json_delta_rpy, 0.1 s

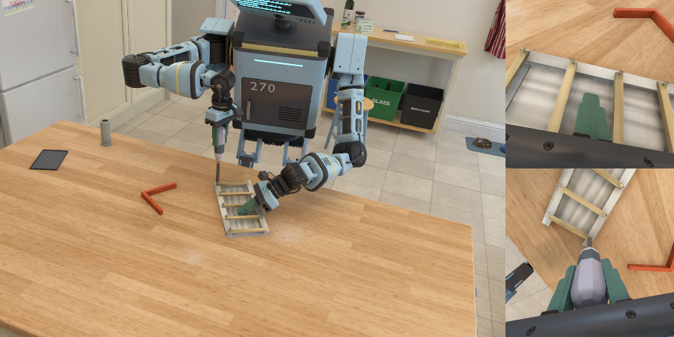R 373 -156 950, 1 0 -100, 89 -46 1, 33. L 522 -45 779, 27 -74 -61, -94 -34 0, 0. Base. Camera 1815 101 1665, -87 -8 -48, -14 99 8

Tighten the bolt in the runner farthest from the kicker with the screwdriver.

{"right": {"grip": 0.00}}
